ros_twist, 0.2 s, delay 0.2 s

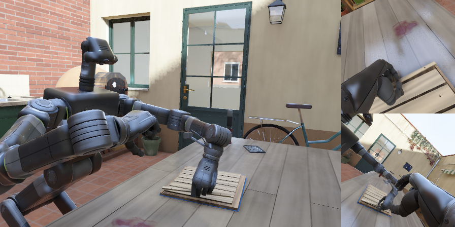R 517 -256 1030, 0 71 -71, 0 71 71, 51, tips 15 14 124, 24 80 125, 6 79 125, -10 40 66, -22 39 59. L 565 2 792, -29 31 -91, -10 93 35, 0, tips 18 -35 107, 19 -55 108, 6 -45 63, -10 -43 56, -22 -42 51. Base. Camera 869 -807 1198, -45 88 -14, 89 46 3

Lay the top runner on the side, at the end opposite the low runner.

right_twist: {linear: {x: 0.000, y: 0.000, z: 0.000}, angular: {x: 0.00, y: 0.00, z: 0.00}}
right_gripper: {position: 0.051}
right_thumb: {thumb_x: 0.000, thumb_y: 0.000, thumb_z: 0.000}
right_index: {index_x: 0.000, index_y: 0.000, index_z: 0.000}
right_middle: {middle_x: 0.000, middle_y: 0.000, middle_z: 0.000}
right_ring: {ring_x: 0.000, ring_y: 0.000, ring_z: 0.000}
right_little: {little_x: 0.000, little_y: 0.000, little_z: 0.000}
left_twist: {linear: {x: 0.006, y: 0.001, z: -0.016}, angular: {x: 0.00, y: 0.01, z: -0.09}}
left_gripper: {position: 0.000}
left_thumb: {thumb_x: 0.000, thumb_y: 0.000, thumb_z: 0.000}
left_index: {index_x: 0.000, index_y: 0.000, index_z: 0.000}
left_middle: {middle_x: 0.000, middle_y: 0.000, middle_z: 0.000}
left_ring: {ring_x: 0.000, ring_y: 0.000, ring_z: 0.000}
left_little: {little_x: 0.000, little_y: 0.000, little_z: 0.000}
cmd_vel: {linear: {x: 0.000, y: 0.000}, angular: {z: 0.00}}
